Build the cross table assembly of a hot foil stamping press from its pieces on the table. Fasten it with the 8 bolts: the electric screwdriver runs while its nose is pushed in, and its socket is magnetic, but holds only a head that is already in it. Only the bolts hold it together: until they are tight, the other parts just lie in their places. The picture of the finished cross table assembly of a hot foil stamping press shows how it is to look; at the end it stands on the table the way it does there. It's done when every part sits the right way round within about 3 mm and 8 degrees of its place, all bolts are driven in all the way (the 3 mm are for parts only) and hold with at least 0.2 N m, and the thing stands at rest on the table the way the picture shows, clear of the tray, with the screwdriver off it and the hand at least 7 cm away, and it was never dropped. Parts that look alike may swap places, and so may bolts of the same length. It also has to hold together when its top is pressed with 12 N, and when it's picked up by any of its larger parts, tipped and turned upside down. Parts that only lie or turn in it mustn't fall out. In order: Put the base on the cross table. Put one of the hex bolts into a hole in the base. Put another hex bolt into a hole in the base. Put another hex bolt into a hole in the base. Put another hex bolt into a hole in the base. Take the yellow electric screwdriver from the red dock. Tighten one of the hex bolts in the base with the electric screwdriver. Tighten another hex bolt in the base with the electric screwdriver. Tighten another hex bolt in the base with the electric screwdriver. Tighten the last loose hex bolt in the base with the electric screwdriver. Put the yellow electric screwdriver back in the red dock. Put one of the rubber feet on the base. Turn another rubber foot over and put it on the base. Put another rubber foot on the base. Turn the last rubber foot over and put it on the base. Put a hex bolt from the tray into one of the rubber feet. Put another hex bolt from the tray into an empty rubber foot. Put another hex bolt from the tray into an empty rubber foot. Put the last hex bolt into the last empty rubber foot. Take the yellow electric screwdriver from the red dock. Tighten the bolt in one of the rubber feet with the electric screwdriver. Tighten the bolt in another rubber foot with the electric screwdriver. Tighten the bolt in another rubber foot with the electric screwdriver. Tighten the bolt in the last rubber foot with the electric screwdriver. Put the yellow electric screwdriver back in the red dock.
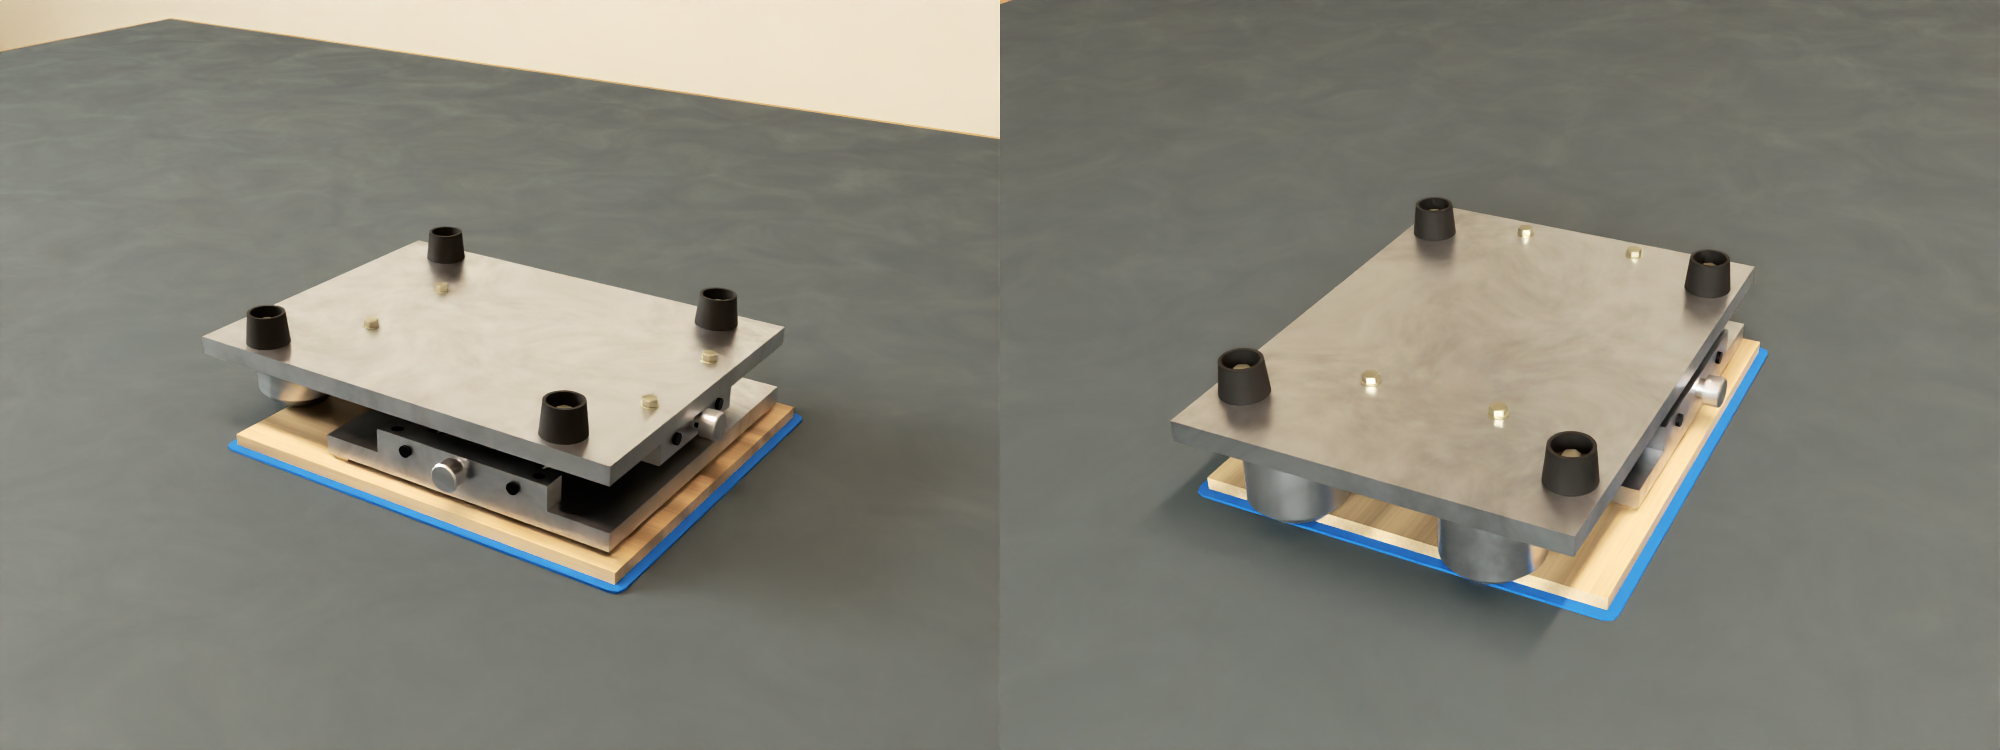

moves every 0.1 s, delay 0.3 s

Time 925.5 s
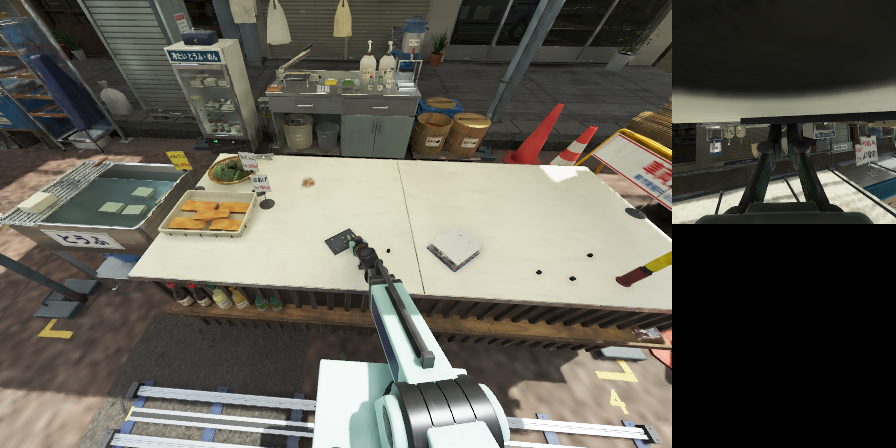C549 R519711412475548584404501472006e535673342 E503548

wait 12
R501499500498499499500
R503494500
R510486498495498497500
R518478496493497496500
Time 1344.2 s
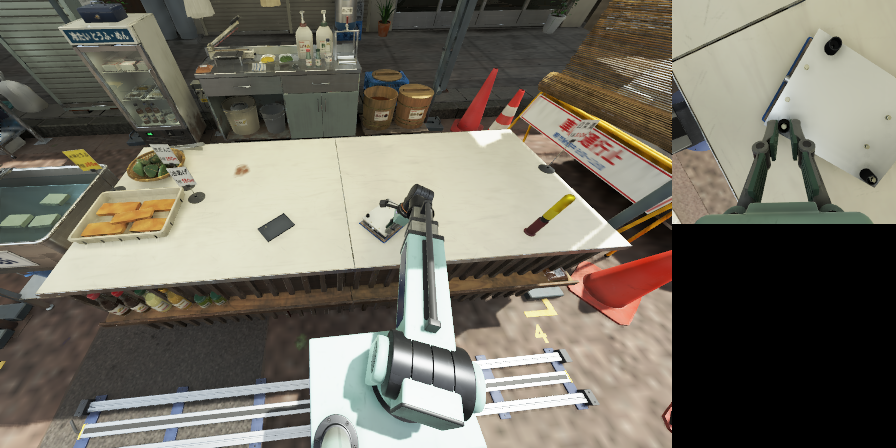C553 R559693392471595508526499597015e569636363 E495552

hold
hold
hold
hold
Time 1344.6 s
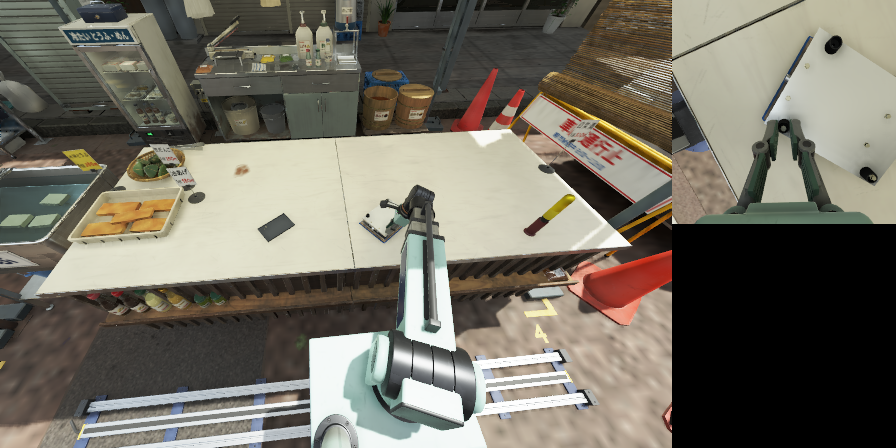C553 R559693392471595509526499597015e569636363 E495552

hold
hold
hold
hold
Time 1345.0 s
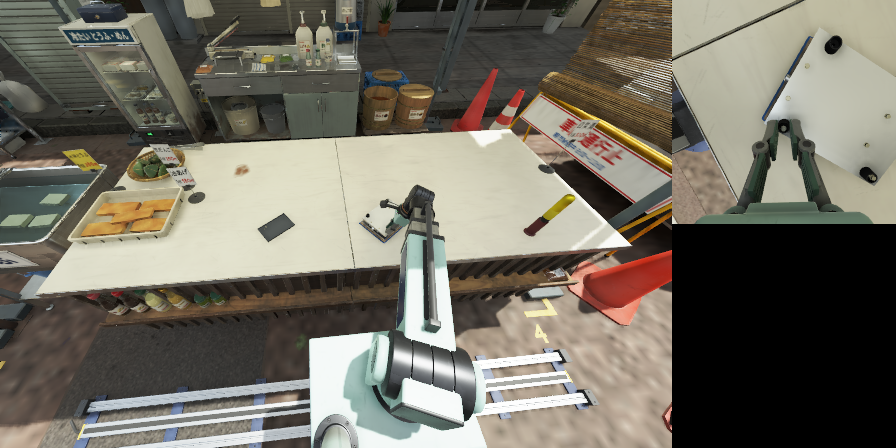C553 R559693392471595509526499597015e569636363 E495552

hold
R500499500499500499500
hold
hold
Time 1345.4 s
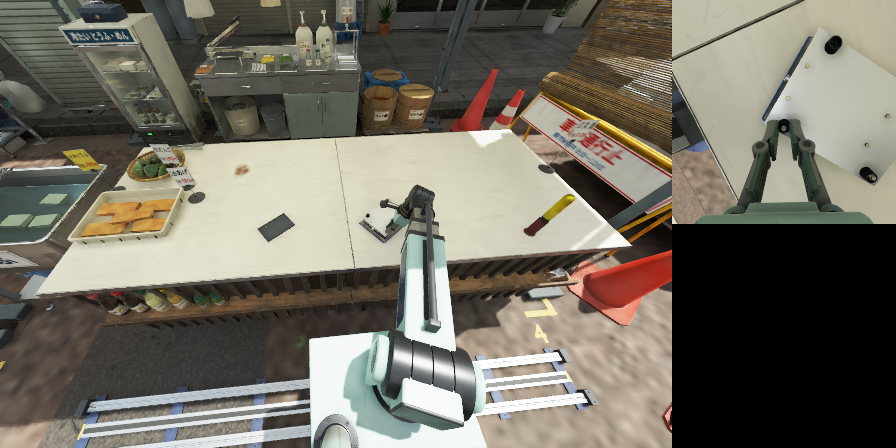C553 R559693392471595509526499597015e569636363 E495552

R500500500500500499500
hold
hold
hold
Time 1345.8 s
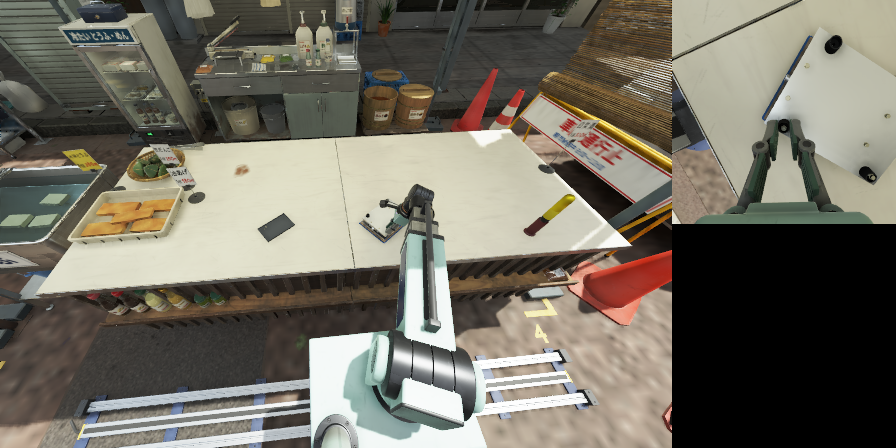C553 R559693392472596508526499597015e569636364 E495552

hold
hold
hold
hold
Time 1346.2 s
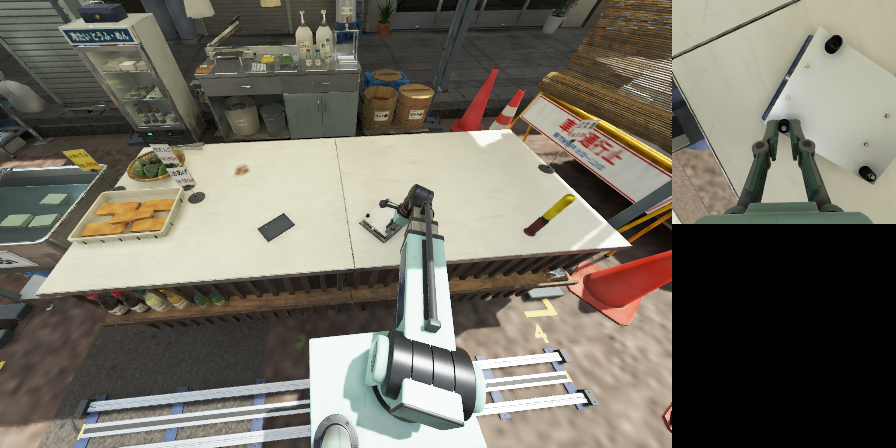C553 R559693392473596508526499597015e569636363 E495552

hold
hold
hold
hold
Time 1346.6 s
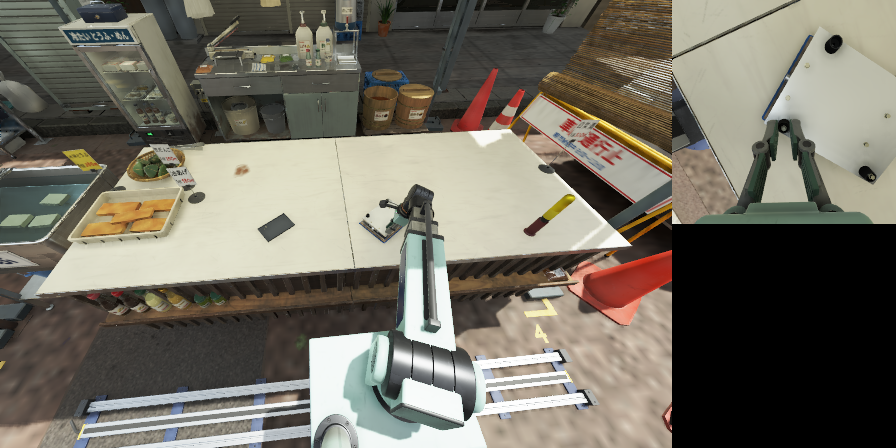C553 R559693392473596508526499597015e569636363 E495552

hold
hold
R500501500
hold
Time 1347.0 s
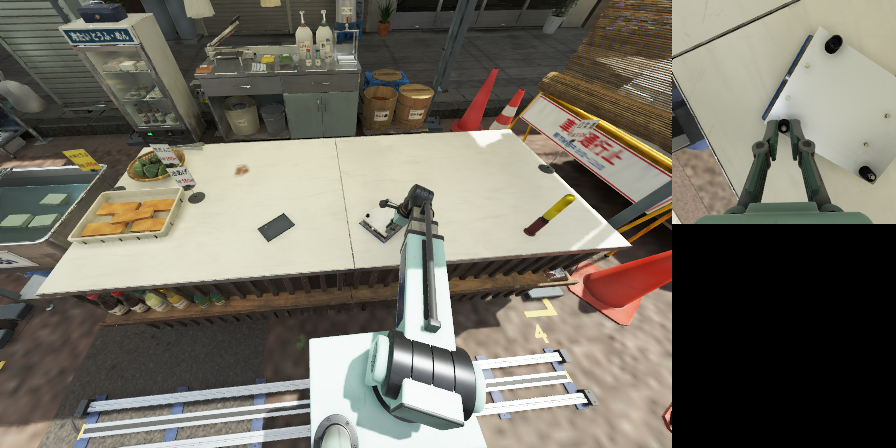C553 R559693392473596508526499597015e569636363 E495552

hold
R500500500
hold
hold
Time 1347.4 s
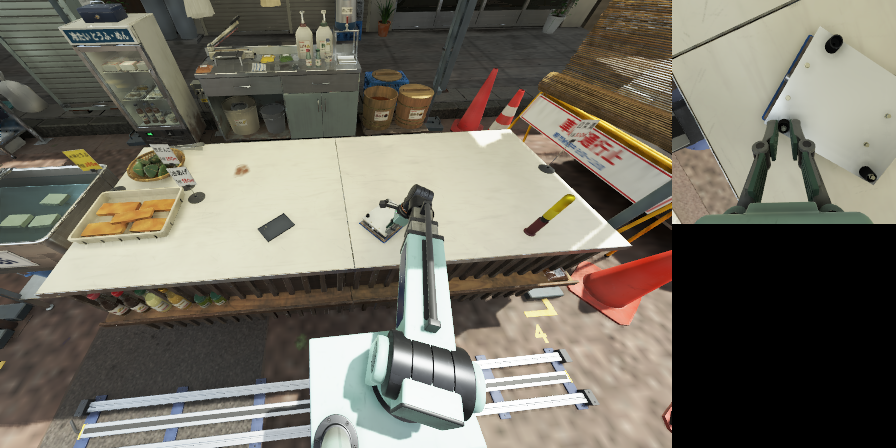C553 R559693392473596508526499597015e569636363 E495552

hold
hold
hold
hold
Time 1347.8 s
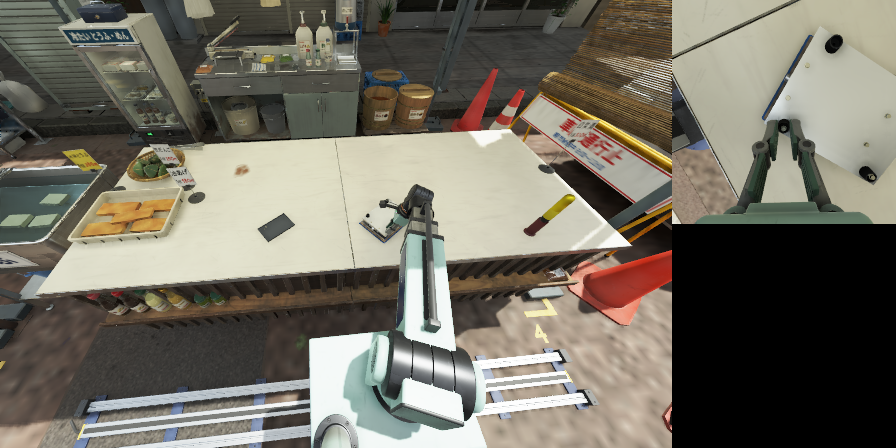C553 R559693392473596508526499597015e569636363 E495552

hold
R500500500500500500512
hold
hold
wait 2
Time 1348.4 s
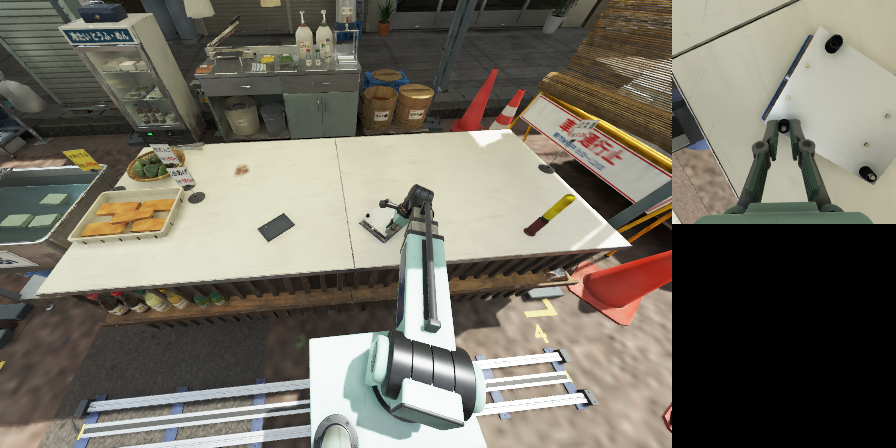C553 R559693392473596508526499597029e569636363 E495552

hold
hold
hold
hold
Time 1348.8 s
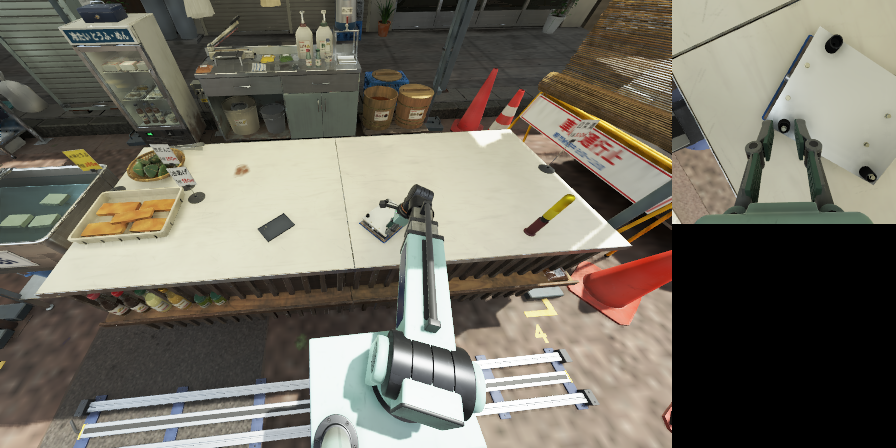C553 R559693392473596508526499597027e569636363 E495552

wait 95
R500497500
R500493500
R495486500
R487479501499501499500
R473477502499501498504
R457479503499501497500
R444485504499501497500
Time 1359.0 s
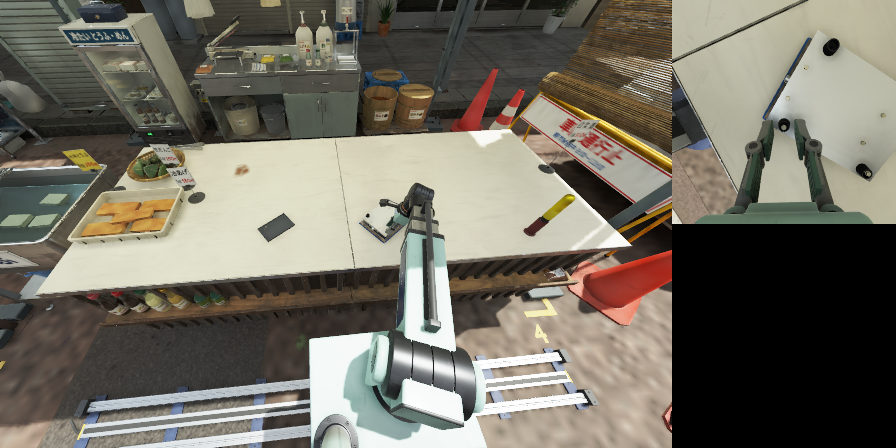C553 R557689392473596508526499597027e567633363 E495552

R435491504498502497500
R431496505498502497500
R430498506499502496500
R429500506499502496500
